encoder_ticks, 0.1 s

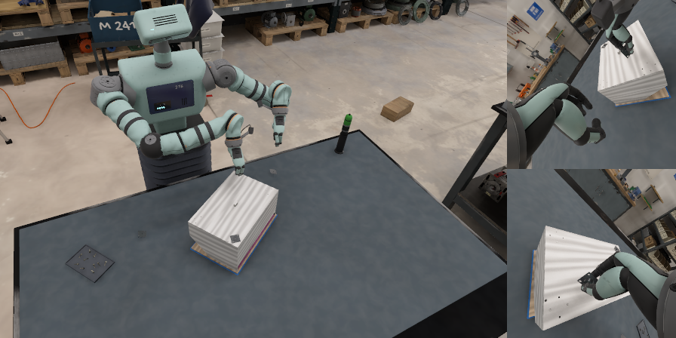R joints 84 1 -61 79 90 -132 142, 443 150 221, -13 2 -99, 97 -19 -13, 0, tips 14 35 103, 14 46 104, 6 37 53. L joints 14 55 19 132 106 -118 53, 390 337 270, 0 0 -100, -94 34 0, 12, tips 14 -22 91, 15 -57 92, 5 -36 62. Torso joints 267. Base. Camera 1309 -251 1151, -64 34 -69, 43 90 5
3002,2055,1355,2946,3068,542,3662,0,14,35,103,14,46,104,6,37,53,2202,2676,2260,3553,3258,708,2650,12,14,-22,91,15,-57,92,5,-36,62,267,0,0,2048

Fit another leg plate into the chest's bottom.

3002,2055,1355,2946,3068,542,3662,0,16,45,99,16,36,100,6,37,53,2202,2677,2260,3553,3258,707,2650,11,14,-23,91,14,-57,92,5,-36,62,267,0,0,2048
